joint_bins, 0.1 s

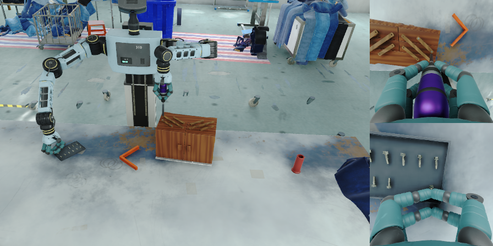R joints 69 50 -104 60 -82 53 -136, 525 -385 753, 6 9 -99, 82 -58 0, 0, tips 19 -5 108, 19 5 108, -19 6 107, -19 -6 107. L joints 112 49 -97 103 -74 96 -36, 459 200 1107, 0 0 -100, 0 -100 0, 9, tips 18 13 130, 19 -13 130, -19 -7 129, -19 6 130. Torso joints 727. Base. Camera 1777 289 1832, -83 2 -56, -1 100 5

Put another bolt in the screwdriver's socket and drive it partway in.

128 128 128 128 128 128 128 0 128 129 128 128 128 128 128 127 127 128 128 128 128 128 128 128 128 128 128 0 128 128 128 128 128 128 128 128 128 128 128 128 128 128 128 128
